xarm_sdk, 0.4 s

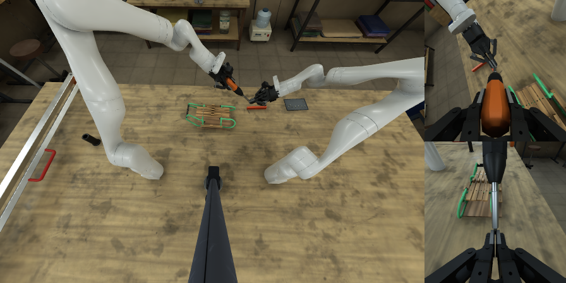R 479 -224 122, 0 80 -60, 100 0 0, 2. L 477 -70 252, 2 -68 -73, -84 39 -38, 33. Camera -101 2 803, 40 1 -91, 3 -100 0
right.set_servo_cartesian([478.8, -224.5, 121.7, -179.6, -53.1, 89.8])
right.set_gripper_position(18)
left.set_servo_cartesian([476.8, -70.3, 251.7, -152.3, -34.3, -131.3])
left.set_gripper_position(327)

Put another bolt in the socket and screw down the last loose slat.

right.set_servo_cartesian([478.8, -222.4, 128.9, -179.7, -39.7, 89.9])
right.set_gripper_position(0)
left.set_servo_cartesian([476.6, -70.8, 252.0, -152.2, -34.5, -131.4])
left.set_gripper_position(230)
